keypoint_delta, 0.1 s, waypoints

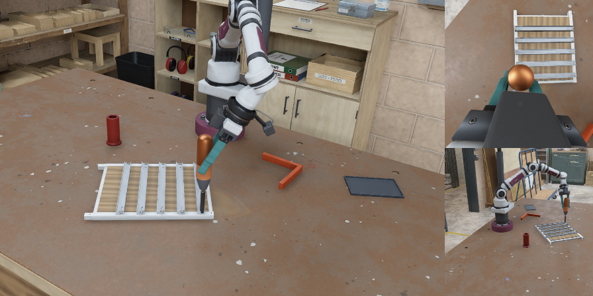R -11 536 955, -47 88 1, 2 0 100, 36. Camera 690, 3 46 89, 100 -6 0

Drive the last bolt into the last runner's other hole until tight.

R499503499501501512502501492
